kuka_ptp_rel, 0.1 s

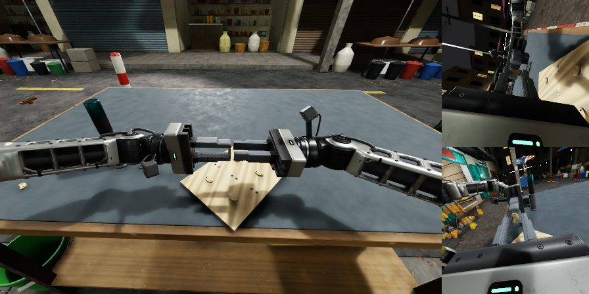R joints 68 53 -80 107 -10 38 -96, 414 -22 140, -2 100 0, 100 2 0, 26. L joints 83 52 -99 108 11 33 -24, 415 8 139, 1 -100 0, 1 0 -100, 25. Torso joints 241. Base. Camera 127 4 368, 79 4 -61, 5 -100 0

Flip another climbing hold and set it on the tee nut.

R: PTP_REL {A1 0.04, A2 -0.58, A3 -0.06, A4 -0.02, A5 -0.20, A6 -0.55, A7 0.14}
R: GRIP(24.9)
L: GRIP(0.0)
